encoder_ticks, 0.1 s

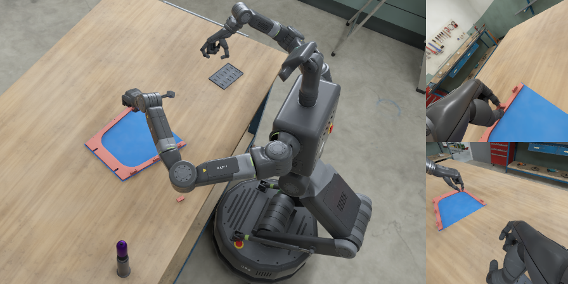R joints 70 53 -36 107 88 -87 45, 486 -192 187, -31 46 -83, 95 24 -22, 29, tips 16 17 107, 16 77 107, 6 44 75, -10 40 66, -21 40 59. L joints 86 40 -67 85 67 -58 10, 663 167 122, 16 -3 -99, -84 53 -15, 0, tips 15 -39 125, 17 -56 126, 7 -45 63, -10 -43 56, -22 -42 51. Torso joints 182. Base. Camera -2 1227 1631, 17 -57 -80, -89 -44 12
2843,2646,1643,3264,3053,1056,2558,29,16,17,107,16,77,107,6,44,75,-10,40,66,-21,40,59,3022,2505,1287,3011,2811,1389,2160,0,15,-39,125,17,-56,126,7,-45,63,-10,-43,56,-22,-42,51,182,0,0,2048

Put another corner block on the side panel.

2784,2749,1699,3319,3079,1103,2435,29,15,16,107,16,77,107,6,44,75,-10,40,66,-21,40,59,3039,2469,1247,2927,2706,1364,2189,0,17,-51,120,18,-46,121,7,-45,62,-10,-43,56,-21,-41,52,182,0,0,2048
